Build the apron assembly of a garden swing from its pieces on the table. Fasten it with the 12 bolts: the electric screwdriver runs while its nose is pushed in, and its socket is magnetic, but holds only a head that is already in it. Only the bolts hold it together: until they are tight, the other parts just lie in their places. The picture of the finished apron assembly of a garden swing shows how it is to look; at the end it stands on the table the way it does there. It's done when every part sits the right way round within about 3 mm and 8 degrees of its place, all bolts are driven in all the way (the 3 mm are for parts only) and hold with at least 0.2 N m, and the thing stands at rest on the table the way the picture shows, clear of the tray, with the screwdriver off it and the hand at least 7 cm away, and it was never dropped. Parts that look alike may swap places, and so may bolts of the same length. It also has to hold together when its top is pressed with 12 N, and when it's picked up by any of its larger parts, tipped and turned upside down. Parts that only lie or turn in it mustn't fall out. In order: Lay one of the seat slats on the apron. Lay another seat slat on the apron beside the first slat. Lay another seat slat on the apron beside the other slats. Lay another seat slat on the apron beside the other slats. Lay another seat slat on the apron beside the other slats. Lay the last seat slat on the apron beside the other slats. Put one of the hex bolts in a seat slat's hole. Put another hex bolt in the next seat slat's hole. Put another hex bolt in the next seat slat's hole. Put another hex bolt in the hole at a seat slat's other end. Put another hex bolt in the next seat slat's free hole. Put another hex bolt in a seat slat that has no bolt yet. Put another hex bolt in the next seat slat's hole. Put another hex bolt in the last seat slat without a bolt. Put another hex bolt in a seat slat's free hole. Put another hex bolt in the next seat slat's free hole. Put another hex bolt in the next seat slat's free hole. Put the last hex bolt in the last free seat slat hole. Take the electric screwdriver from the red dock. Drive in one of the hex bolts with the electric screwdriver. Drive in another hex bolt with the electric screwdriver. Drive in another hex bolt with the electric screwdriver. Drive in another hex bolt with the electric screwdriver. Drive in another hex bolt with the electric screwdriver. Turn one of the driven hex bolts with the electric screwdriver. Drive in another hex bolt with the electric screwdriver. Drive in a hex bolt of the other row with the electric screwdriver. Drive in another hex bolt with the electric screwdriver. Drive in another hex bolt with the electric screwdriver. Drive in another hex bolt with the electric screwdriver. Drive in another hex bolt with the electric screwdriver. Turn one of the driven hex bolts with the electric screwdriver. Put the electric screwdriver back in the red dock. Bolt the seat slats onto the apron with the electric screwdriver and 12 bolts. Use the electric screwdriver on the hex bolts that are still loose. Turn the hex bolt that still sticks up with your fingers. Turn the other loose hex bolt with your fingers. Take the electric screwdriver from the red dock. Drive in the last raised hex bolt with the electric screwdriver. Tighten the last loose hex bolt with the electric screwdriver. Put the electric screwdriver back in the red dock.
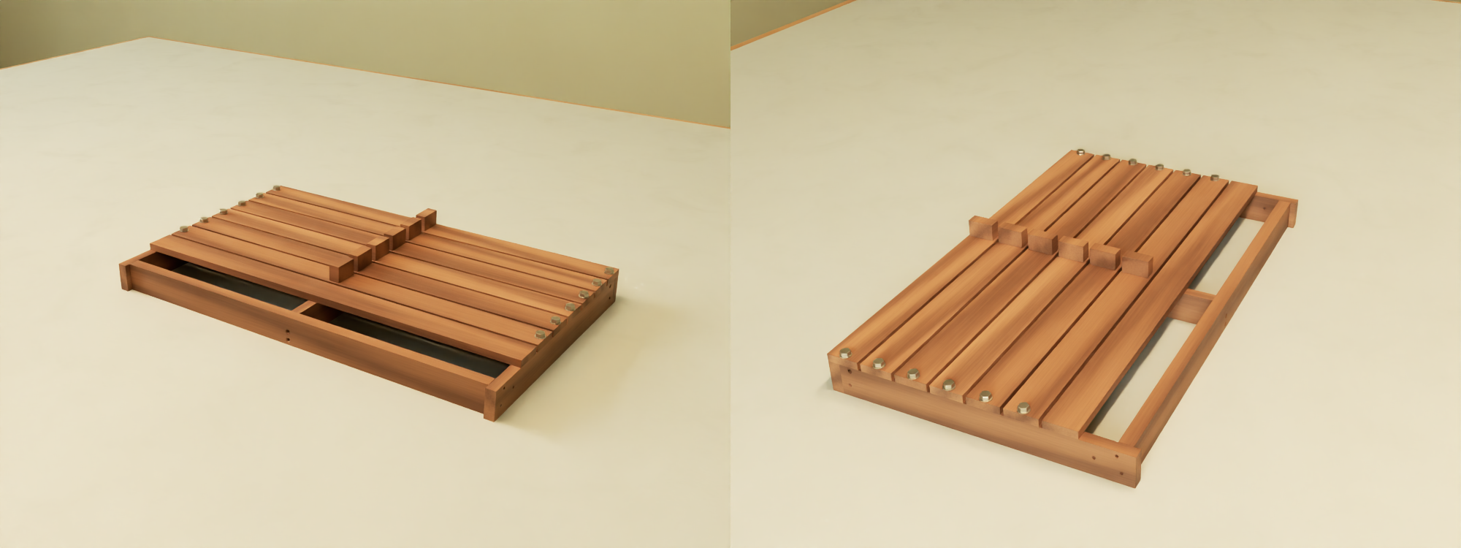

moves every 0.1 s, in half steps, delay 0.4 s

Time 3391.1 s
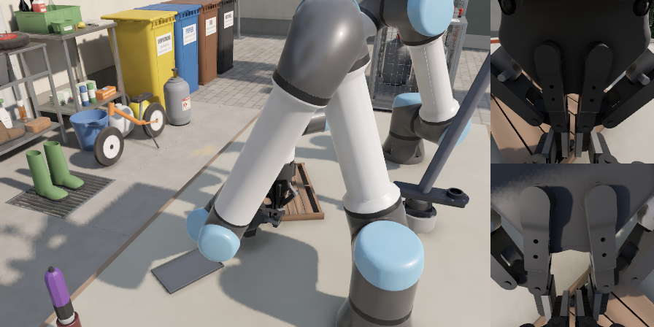C528 R520663488497600499426499568005 L519662487562534571575500434030

hold
hold
hold
hold
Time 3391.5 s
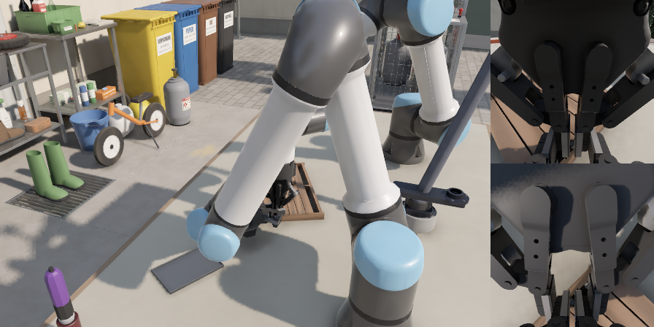C528 R520663488497600499426499567005 L519662487562534571575500434030

hold
hold
hold
hold
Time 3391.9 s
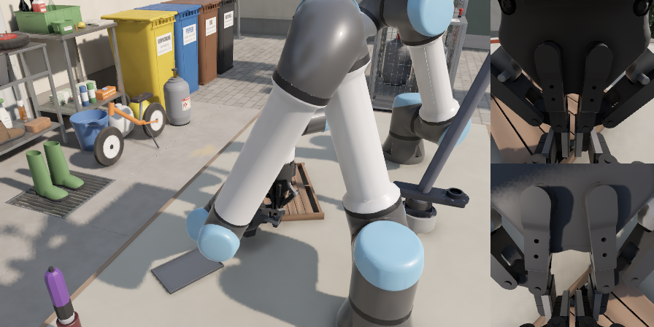C528 R520663488497600499426499567005 L519662487562534571575500434030

hold
hold
hold
hold
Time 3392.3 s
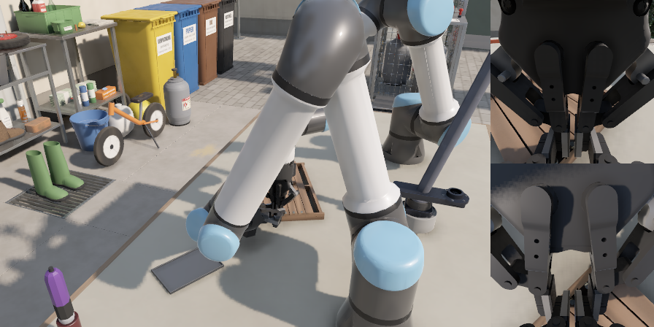C528 R520663488497600499426499567005 L519662487562534571575500434030

hold
hold
hold
hold
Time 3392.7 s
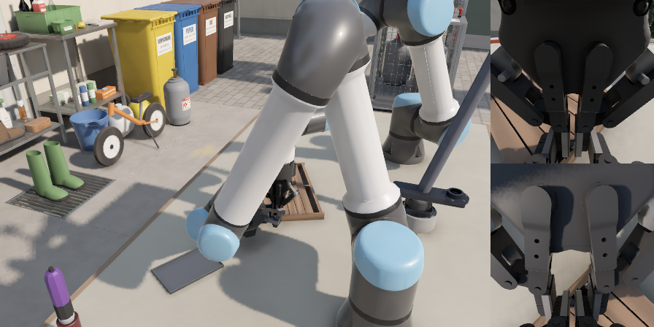C528 R520663488497600499426499567005 L519662487562534571575500434030

hold
hold
hold
hold
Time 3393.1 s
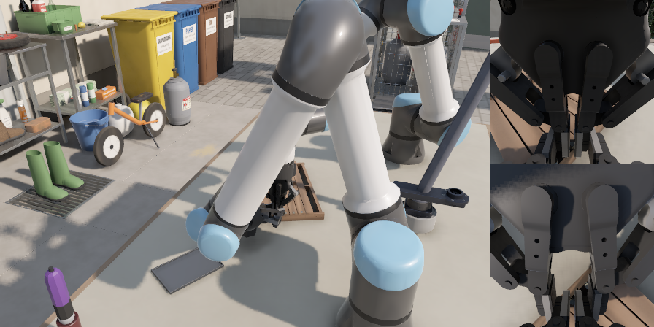C528 R520663488497600499426499567005 L519662487562534571575500434030

hold
hold
hold
hold
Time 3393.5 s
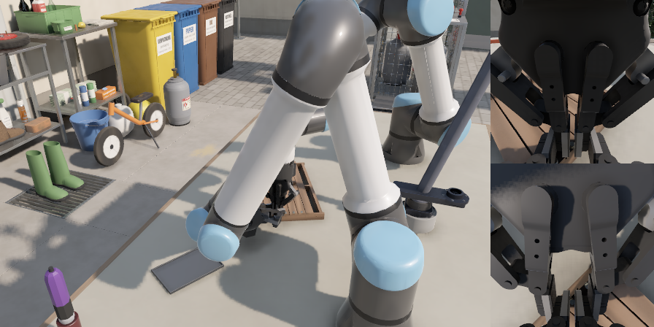C528 R520663488497600499426499567005 L519662487562534571575500434030

hold
hold
hold
hold
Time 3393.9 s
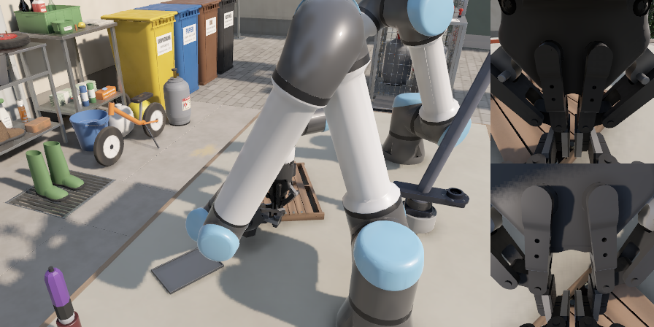C528 R520663488497600498426499567005 L519662487562534571575500434030

hold
hold
R511542508
R511542508504496495500
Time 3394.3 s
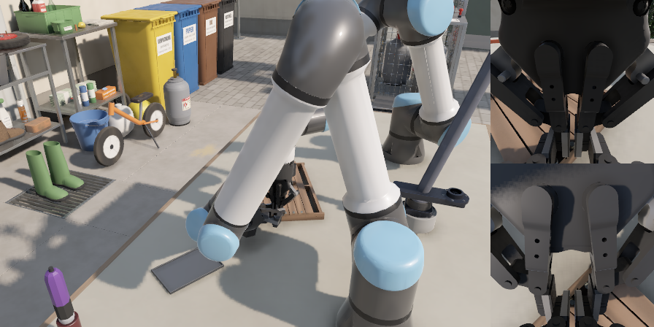C528 R520663488497600498426499567005 L519662487562534571575500434030

R511544508503494496500
R511542508503492496500
R511542508503490496500
R511542508503490496500
R511542508503490496500
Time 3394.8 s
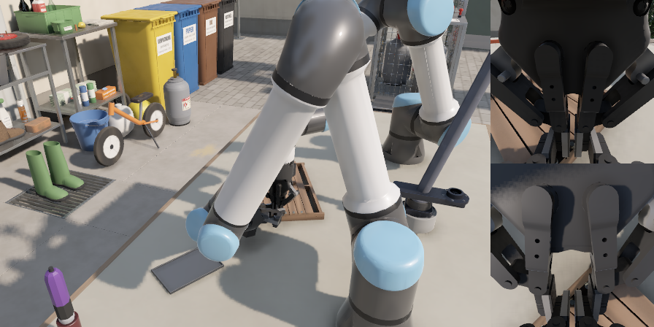C528 R520663488497600499426499567005 L519662487562534571575500434030

hold
hold
hold
hold
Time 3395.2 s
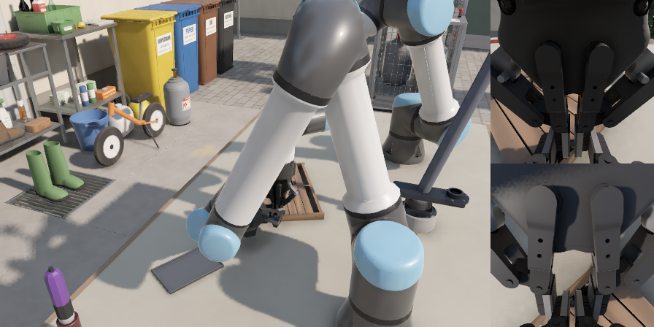C528 R520663488498600499423499564005 L519662487562534571576500435030

hold
hold
hold
hold
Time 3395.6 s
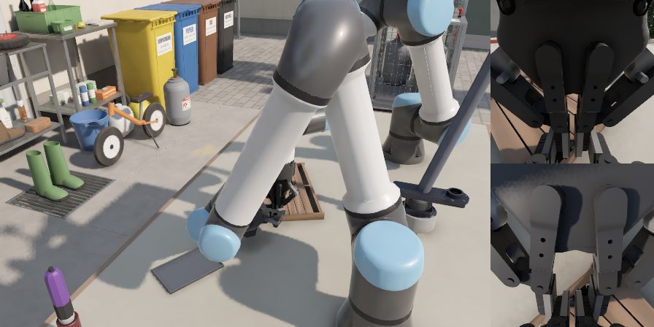C528 R520663488498600498423499563005 L519662487562534571576500434030

hold
hold
hold
hold
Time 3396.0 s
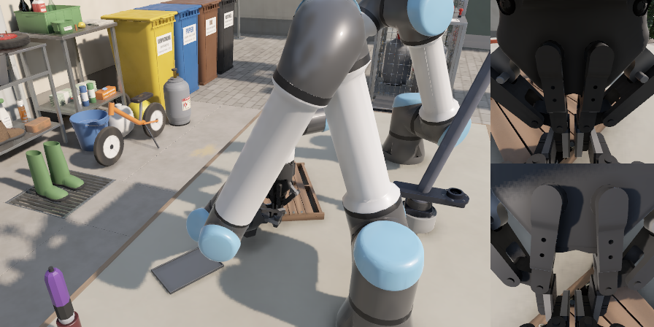C528 R520663488498600498422499563005 L519662487562534571576500434030

hold
hold
hold
hold
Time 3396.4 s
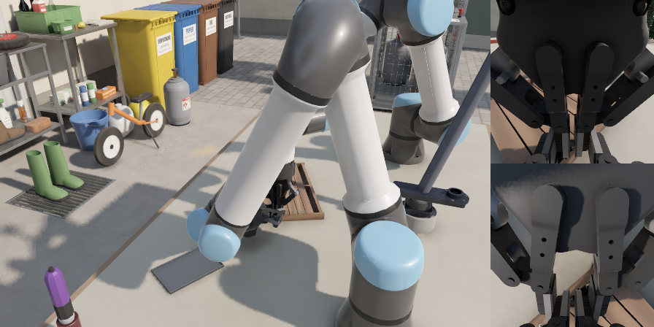C528 R520663488498600498422499563005 L519662487562534571575500434030

hold
hold
hold
hold
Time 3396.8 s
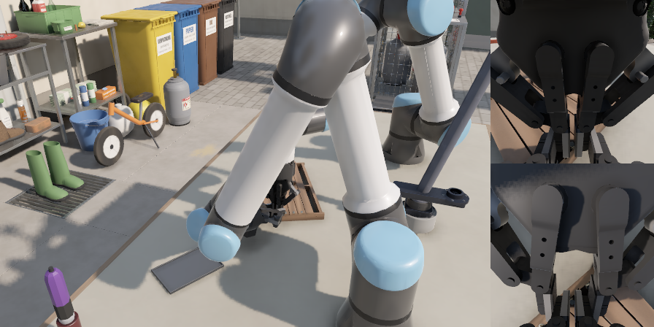C528 R520663488498600498422499563005 L519662487562534571575500434030

hold
hold
hold
hold
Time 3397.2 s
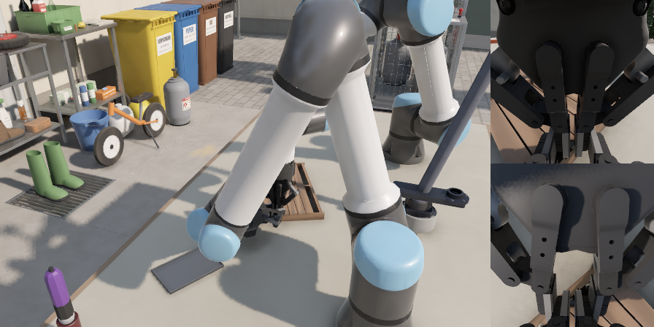C528 R520663488498600498422499563005 L519662487562534571575500434030

hold
hold
hold
hold
